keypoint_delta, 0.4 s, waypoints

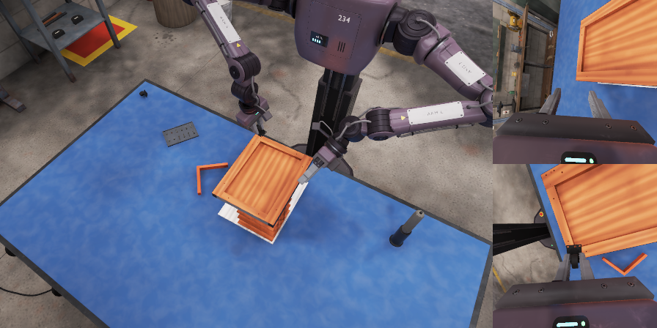R 8 924 784, 19 98 7, -68 18 -71, 17. L 148 893 548, -66 61 -44, 33 76 56, 53. Base. Camera 1186, -3 83 56, 100 4 0

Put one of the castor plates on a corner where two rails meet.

R510503537438512476468499493 L500500500500499500500499500 B500500500
